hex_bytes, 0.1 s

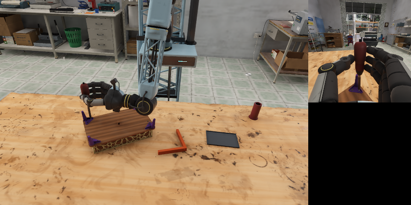R -294 494 794, -97 -1 25, 25 4 97, 29, tips 0 -26 175, 30 26 178, 0 27 178, -30 25 177. Camera 702, 1 56 83, 100 -2 0

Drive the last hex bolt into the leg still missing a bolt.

8007FF7FA800800800E78800800800800800800800800800800800800
